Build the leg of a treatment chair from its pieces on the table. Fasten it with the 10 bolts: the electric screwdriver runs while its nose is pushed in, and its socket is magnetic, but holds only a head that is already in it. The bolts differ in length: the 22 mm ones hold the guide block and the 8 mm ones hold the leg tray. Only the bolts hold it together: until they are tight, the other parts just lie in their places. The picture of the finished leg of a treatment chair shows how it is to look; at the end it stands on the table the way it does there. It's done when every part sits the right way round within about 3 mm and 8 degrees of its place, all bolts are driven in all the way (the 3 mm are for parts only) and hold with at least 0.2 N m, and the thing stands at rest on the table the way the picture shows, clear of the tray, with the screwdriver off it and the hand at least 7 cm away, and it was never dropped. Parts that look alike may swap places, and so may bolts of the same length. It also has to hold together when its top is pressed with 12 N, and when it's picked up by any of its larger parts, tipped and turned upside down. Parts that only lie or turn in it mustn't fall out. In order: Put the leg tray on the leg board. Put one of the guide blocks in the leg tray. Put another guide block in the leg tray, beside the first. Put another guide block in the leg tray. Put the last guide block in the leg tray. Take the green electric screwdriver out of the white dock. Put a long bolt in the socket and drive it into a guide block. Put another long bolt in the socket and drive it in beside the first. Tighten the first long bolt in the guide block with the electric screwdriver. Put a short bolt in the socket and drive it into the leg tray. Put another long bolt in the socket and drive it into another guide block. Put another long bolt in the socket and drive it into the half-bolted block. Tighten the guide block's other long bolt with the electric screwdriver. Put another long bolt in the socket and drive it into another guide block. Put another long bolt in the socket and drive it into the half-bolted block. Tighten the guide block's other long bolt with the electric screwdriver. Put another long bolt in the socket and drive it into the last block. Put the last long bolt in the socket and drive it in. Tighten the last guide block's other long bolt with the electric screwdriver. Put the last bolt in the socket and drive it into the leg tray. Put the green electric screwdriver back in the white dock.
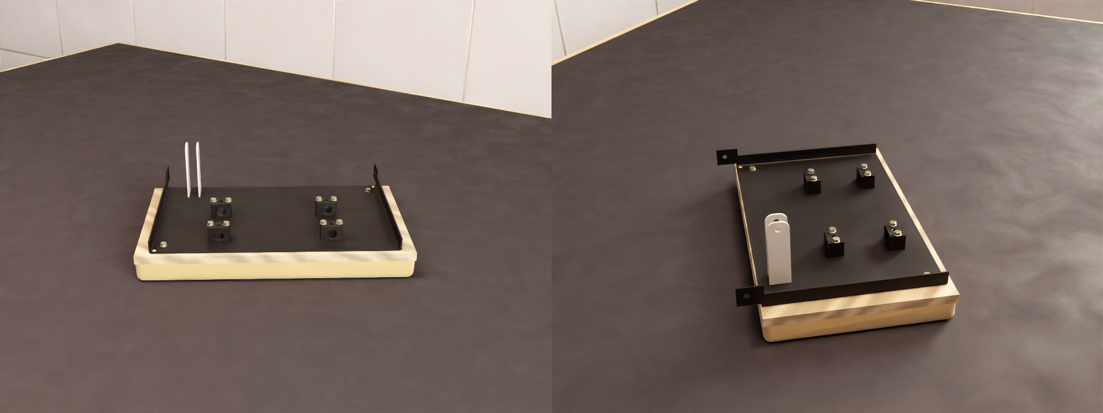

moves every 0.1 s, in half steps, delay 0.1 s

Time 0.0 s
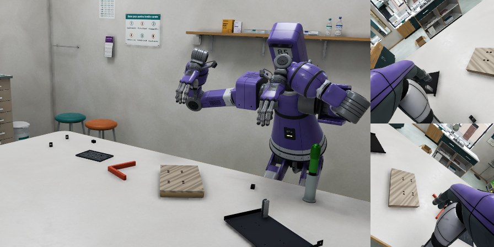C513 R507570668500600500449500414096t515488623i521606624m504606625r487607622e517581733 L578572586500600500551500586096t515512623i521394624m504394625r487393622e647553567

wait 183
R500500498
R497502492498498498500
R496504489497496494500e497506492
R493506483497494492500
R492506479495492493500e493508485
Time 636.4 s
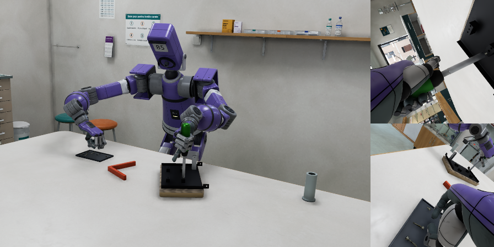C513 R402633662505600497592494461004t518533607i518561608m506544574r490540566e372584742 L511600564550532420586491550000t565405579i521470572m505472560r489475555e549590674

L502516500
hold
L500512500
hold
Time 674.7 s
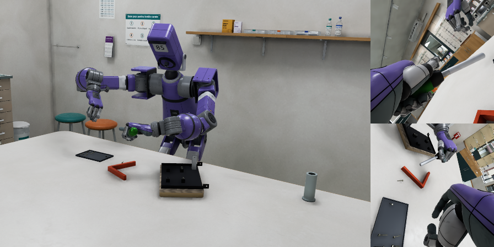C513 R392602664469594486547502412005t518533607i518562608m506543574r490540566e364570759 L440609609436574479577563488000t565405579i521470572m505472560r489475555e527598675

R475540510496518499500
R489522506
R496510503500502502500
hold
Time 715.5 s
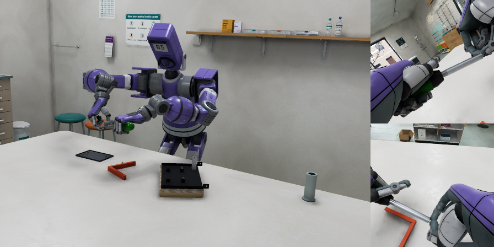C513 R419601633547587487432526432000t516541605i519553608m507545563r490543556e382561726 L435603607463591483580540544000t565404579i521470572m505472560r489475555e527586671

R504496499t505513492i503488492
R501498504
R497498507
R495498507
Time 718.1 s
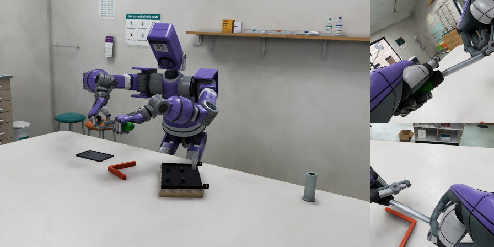C513 R418601634547587486432526432000t516541605i519553608m507545563r490543556e381562727 L435603607463591484580540544000t565404579i521470572m505472560r489475555e527586671

hold
hold
R500498500
hold
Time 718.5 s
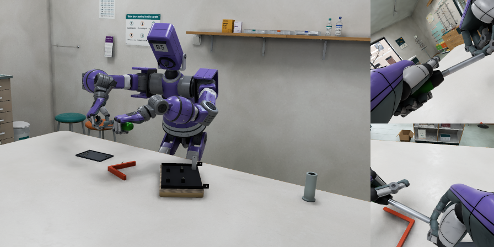C513 R417601635547587486432526432000t516541605i519553608m507545563r490543556e380562727 L434603607463591483580540544000t565404579i521469572m505472560r489475555e527586671

hold
R502498500t506512493i502490493m500500501
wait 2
R500498502t505511494
R495500507t505508496i501492495m500500499
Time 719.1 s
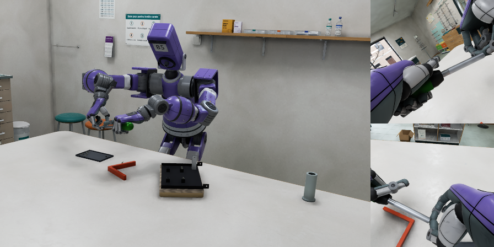C513 R417601635547587486432526432000t517541605i520553608m507545564r490543556e380562727 L434603607463591483580540544000t565404579i521469572m505472560r489475555e527586671

R491500510t504505497i500495497
R490500510t501503498i498497498m500500501
R491500508r500500501
hold
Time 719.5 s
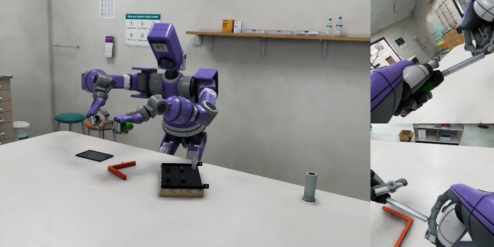C513 R416601636547587486432526431000t519541606i519553608m507545564r490543556e378562729 L434604607464592483581540543000t565404579i521469572m505472560r489475555e527586671

R500502502t500503498i500498498
Ri500498499m500500501r500499501
Rt500502499
Ri500498499m500499502r500499502
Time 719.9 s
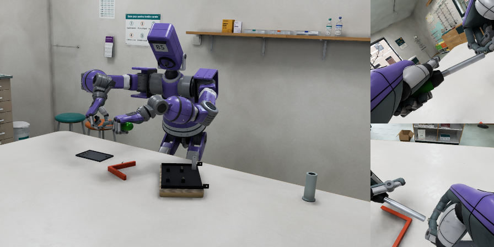C513 R416601637547587486432526431000t519541606i519553608m507545565r490542558e378562729 L434604607464592483581540543000t565404579i521469572m505472560r489475555e527586671

Rm500499502
hold
Rt500501499m500500502r500500501
hold
hold
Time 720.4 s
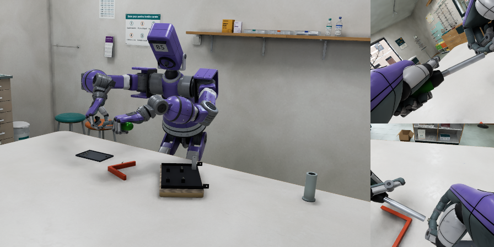C513 R416601637547587486432526431000t519540606i519553607m507544568r490542560e378562729 L434604607464592483581540543000t565404579i521469572m505472560r489475555e527586671

Ri500499499r500500501
hold
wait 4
Rt499501499
hold
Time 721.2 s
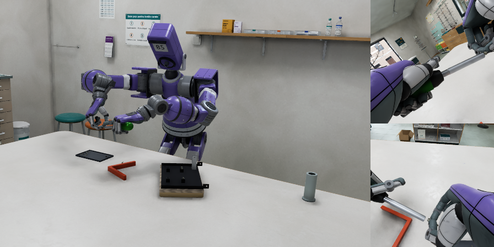C513 R416601637547587486432526431000t519540606i519554607m507544568r490542561e378562729 L434604607464592483581540543000t565404579i521469572m505472560r489475555e527586671

hold
hold
hold
hold
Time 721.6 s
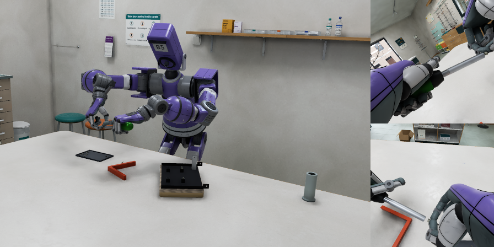C513 R416601637547587486432526431000t518540605i519554607m507544568r490542561e378562729 L434604607464592483581540543000t565404579i521469572m505472560r489475555e527586671

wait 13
R500498500502498502500t501504498i501496498m500500501
R502498498508494509500t501509495i502491495m499500500
R505498495511490514500t502514492i503487492m500500498r500500498
R507496493511490514500m500500497
R507496493510492510500t502514491m500500497r500501497
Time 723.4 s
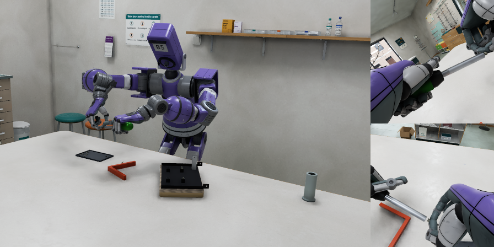C513 R416601636542590493434526430000t518541606i519553607m506544567r490542560e382560726 L434604607464592483581540543000t565404579i521469572m505472560r489475555e527586671

R507496493m500500497
R507496493m500501498r500501498
R509496490
R510496490m500501499
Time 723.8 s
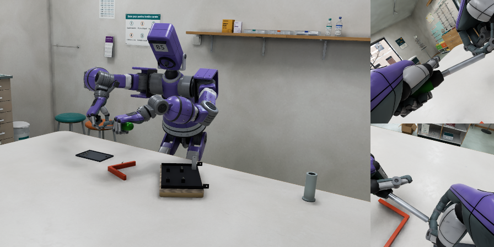C513 R417601635539592498434526429000t517541606i519553608m506544563r490543557e384560723 L435604607464592483581540544000t565404579i521469572m505472560r489475555e527586671

R512496490r500500499
R514496489
R514496489
R511496492
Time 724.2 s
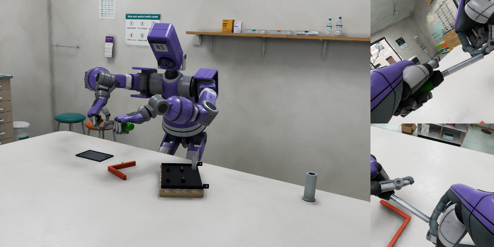C513 R418600634539592498434526429000t517541606i519553608m506545563r490543556e386559722 L435603607463591483580540544000t565404579i521469572m505472560r489475555e527586671

hold
R506496497
R502498502t503512492i503489492
R497500505t502511493i502490493m500500501r500500501
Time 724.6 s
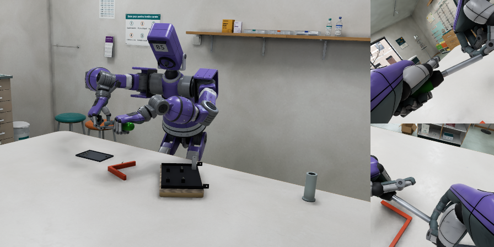C513 R419600634539592498434526429000t517541606i519553608m506545563r490543556e385559722 L435603606463591483580540544000t565404579i521469572m505472560r489475555e527586671

R493500505t502510494i502491494
R495500505
Rm500499501r500500501
Ri502490494
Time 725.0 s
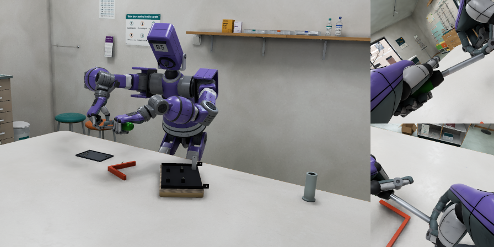C513 R417601635539592497434526429000t518541606i519553608m506545564r490543557e384560723 L434604607463592483580540544000t565404579i521469572m505472560r489475555e527586671

Rt502511493i502490493
Rt503512493
Rt503512492i503489492
Rt503513492i503488492m500501499r500500499
Ri503488491
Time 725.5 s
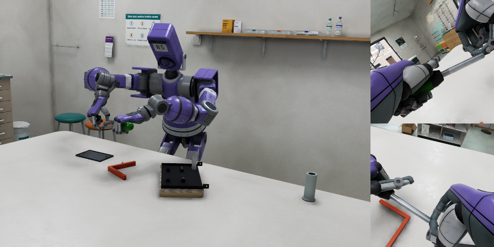C513 R417601635539592497435526429000t517541606i519553608m507545564r490543557e384560723 L434604607463592483580540544000t565404579i521469572m505472560r489475555e527586671

Rt503514491
R500500500t502508495i502493495
Rt500501500i500499500r500500501
R502500500t500499500i500501500m500499501
Rt499498500i498502500
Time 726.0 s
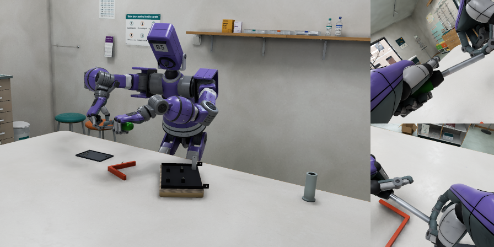C513 R417601635539592497435526429000t518540606i519553608m507545564r490543557e384560723 L434604607464592483580540544000t565404579i521469572m505472560r489475555e527586671

R502500500t500497500i500503500
Rt500497500i499503500
Rt500492500i499507500m500500503r500499503
Rt501491500m500500506r500499505
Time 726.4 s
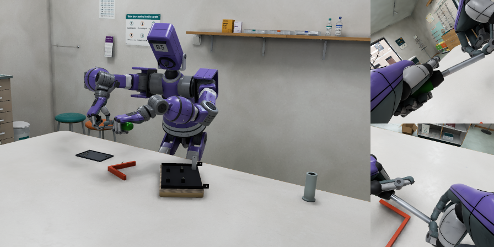C513 R417601635539592497435526429000t517536606i518558608m507544565r490543558e384560723 L434604607463592483581540543000t565404579i521469572m505472560r489475555e527586671

Rt501494501m500500506r500498506
Rt501499501m500500506r500499505
R498500502t500502500m500500502r500499503
R496500503m500500502
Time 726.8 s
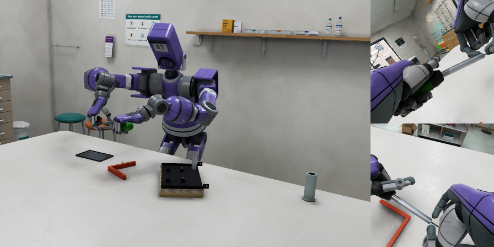C513 R417601635539592497435526429007t518531607i518562608m507544572r490541565e384560723 L434604607464592483581540543000t565404579i521469572m505472560r489475555e527586671

R495496505m500500502r500500501
R493490505r500500501
R492484503
R494486501
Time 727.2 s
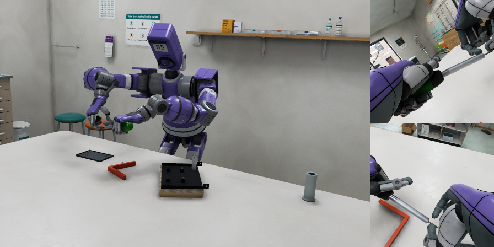C513 R416599636539592497435526429005t518532606i518562608m507544574r490540566e383559724 L434604607464592483581540543000t565404579i521469572m505472560r489475555e527586671

R496490501
hold
hold
hold
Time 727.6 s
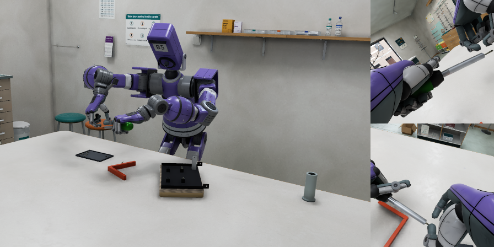C513 R416598636539592497435526429005t518532606i518562608m507544574r490540566e383559724 L434604607464592483581540543000t565404579i521469572m505472560r489475555e527586671

hold
hold
hold
hold
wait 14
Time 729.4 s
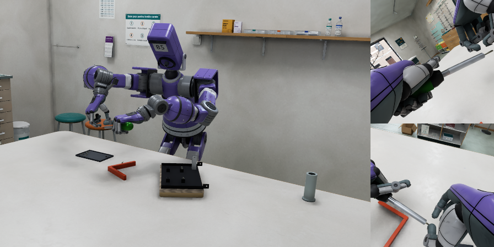C513 R416598636539592497435526429005t518532606i518562608m507544574r490540566e383559724 L434604607464592483581540543000t565405579i521469572m505472560r489475555e527586671

hold
hold
hold
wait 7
R498494500t500504500i501495500 L502496500
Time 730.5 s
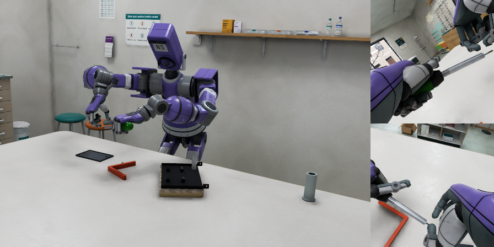C513 R416598636539592497435526429005t518532606i518562608m507544574r490540566e383559724 L434604607464592483581540543000t565405579i521469572m505472560r489475555e527586671

R494486501 L506494497
R494478503498504502500t500502499i500498499e501482504 L512482490498500498500
R499476508499514508500t500498500i499502500 L524464484495498497500e508478497
R515488514501528516500e515474491 L535444480493496493500
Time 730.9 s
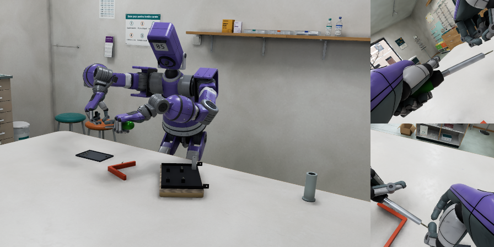C513 R415594636537593495431524431001t518535606i518559607m507544574r490540566e383556725 L436599605464591481581541543000t565405579i521469572m505472560r489475555e528583671

R536516522504546526500 L549438477487496486500e522466488
R555530527504556534500i500501500e557476454 L559418468479496481500
R565562534508562537500 L571438466478494475500
R566566529510560535500e598500433 L578430456474492476500
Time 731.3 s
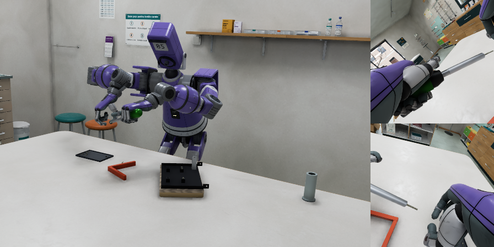C513 R423600641514598489408509462004t518533606i518560608m507544574r490540566e393553716 L448586598476592468584536541000t565405579i521469572m505472560r489475555e533574670

R562586528513556530500e611516434 L584452457475492472500
R552592522513548526500 L588456457473492470500e534470498
R541596515512538520500e590546458 L584460459473492470500
R529604515511526514500 L585482463474490468500
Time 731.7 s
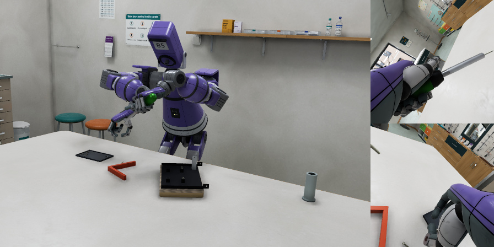C513 R433619646494600497400493495004t518533606i518561608m507544574r490540566e413560705 L467578589497587450588526540000t565405579i521469572m505472560r489475555e539569669

R515580506506516509500 L581470464473492472500
R507566507 L580484470475492470500
R503544504 L574494471475492470500e536492508
R502520500 L568504472477492471500
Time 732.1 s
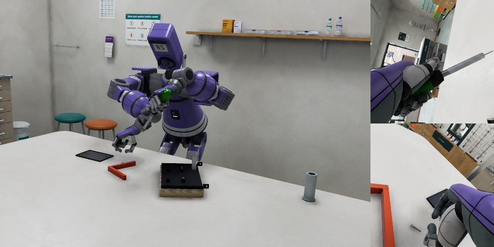C513 R435633647489599500401489502004t518533606i518561608m507544574r490540566e420568702 L483574581516574435590516541000t565405579i521469572m505472560r489475555e546566670

L566510470477492471500
L562518473479492469500
L558522474479492469500
L555528476479492471500
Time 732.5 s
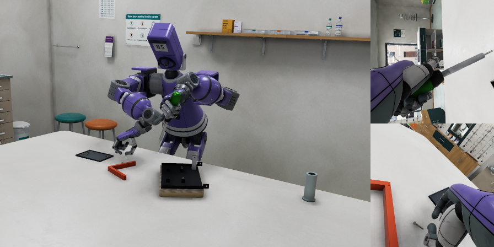C513 R435634647489599500401489502004t518533606i518561608m507544574r490540566e420569702 L497577575534557425590504544000t565405579i521469572m505472560r489475555e552568672

L551538479479492471500
L547546480481494473500
L537552481483494474500
L530552483486496480500
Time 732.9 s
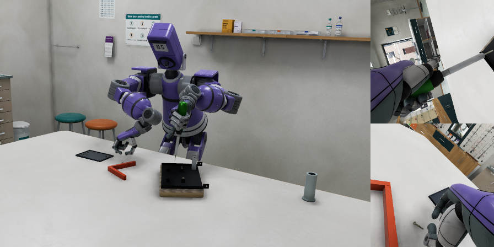C513 R436633647489599500401489502004t518533606i518561608m507544574r490540566e420569702 L507585570547538421587493548000t565405579i521469572m505472560r490475555e555574673

L522548488492498489500e505518503
L517538491497498494500
L508524497
L500514500
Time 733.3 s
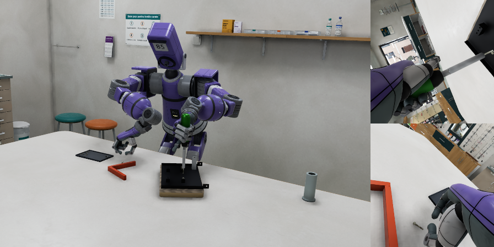C513 R435633647489599500401489502004t518533606i518561608m507544574r490540566e420569702 L511593568551532420586490550000t565405579i521469572m505472560r490475555e556577674

hold
L500498500
hold
hold
hold
